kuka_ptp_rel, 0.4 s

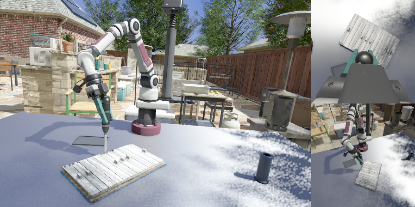R joints 36 27 104 9 72 -145, 353 -131 166, 14 41 -90, 95 -30 1, 31. Camera 1064 57 396, -98 -1 -21, -3 100 7

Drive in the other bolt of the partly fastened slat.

PTP_REL {A1 0.00, A2 1.26, A3 0.55, A4 1.13, A5 -1.94, A6 -0.33}
GRIP(0.0)
